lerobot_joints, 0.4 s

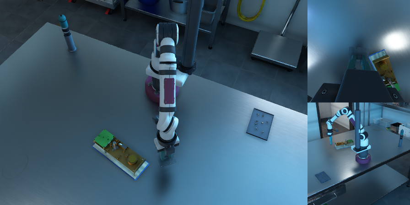R joints -26 33 99 -14 57 -36, 374 189 120, 0 1 -100, 72 -69 -1, 17. Camera 804 348 1128, -52 -25 -82, -44 90 0
{"j1.pos": -26.4, "j2.pos": 32.8, "j3.pos": 98.6, "j4.pos": -14.0, "j5.pos": 56.5, "j6.pos": -35.7, "grip.pos": 21}

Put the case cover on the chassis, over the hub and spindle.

{"j1.pos": -13.3, "j2.pos": 31.6, "j3.pos": 100.3, "j4.pos": -14.6, "j5.pos": 56.1, "j6.pos": -62.6, "grip.pos": 0}
